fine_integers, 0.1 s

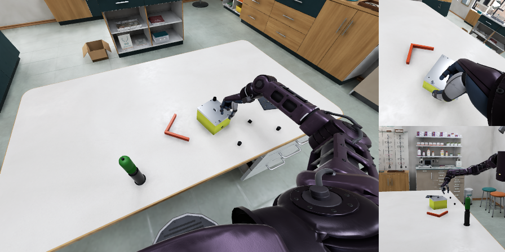R 493 -319 900, -24 24 -94, 91 39 -13, 18, tips 12 19 105, 13 61 106, 5 37 62, -8 34 56, -18 33 50. Base. Head -18 54. Camera 121 -26 1426, 56 -18 -81, -31 -95 0
49308,-31919,90011,-15732,-23199,-884,1760,1237,1856,10462,1299,6067,10571,489,3686,6189,-839,3385,5560,-1784,3300,5011,0,0,0,-3158,9411

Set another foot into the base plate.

45051,-31187,88321,-15014,-21791,-2956,1787,1250,1923,10462,1251,6010,10567,482,3698,6148,-840,3346,5529,-1768,3258,4970,6,-1,-1,-3154,9412
